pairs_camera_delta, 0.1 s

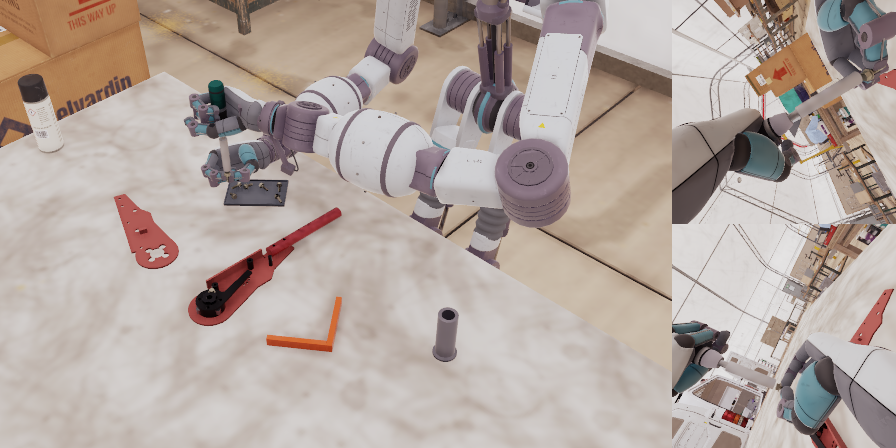R -230 -93 1658, 3 54 -84, -100 8 2, 0, tips 23 48 134, 28 67 136, 9 55 86. L -302 -205 1521, -96 20 -20, 28 70 -66, 0, tips 48 -77 128, 30 -51 80, 8 -50 80. Base. Camera 1970, -3 -75 -66

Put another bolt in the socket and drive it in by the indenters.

R: position x=+0 y=+0 z=+0 thumb thumb_x=+2 thumb_y=+6 thumb_z=-2 index index_x=+1 index_y=-6 index_z=-4 middle middle_x=+0 middle_y=+0 middle_z=+1 | L: position x=+0 y=+0 z=+0 rotation rx=+0.1 ry=+0.2 rz=-0.2 thumb thumb_x=-1 thumb_y=-3 thumb_z=-2 index index_x=+1 index_y=-8 index_z=-7 middle middle_x=-1 middle_y=-1 middle_z=-1 | base forward=+0 left=+0 turn_left=+0.0
